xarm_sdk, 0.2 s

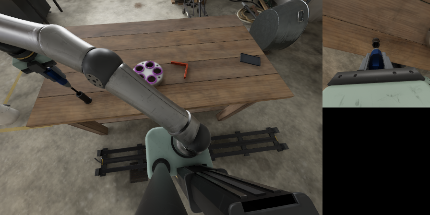R 385 577 228, 1 0 -100, 34 -94 1, 33. Base. Camera -9 142 631, 40 -5 -91, -13 -99 0
arm.set_servo_cartesian([384.6, 577.5, 228.1, 179.6, -0.4, 19.7])
arm.set_gripper_position(257)
base.move(0.0, 0.0, 0.0)

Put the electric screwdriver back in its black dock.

arm.set_servo_cartesian([383.7, 578.6, 217.5, 179.6, -0.4, 19.7])
arm.set_gripper_position(180)
base.move(0.0, 0.2, 0.0)
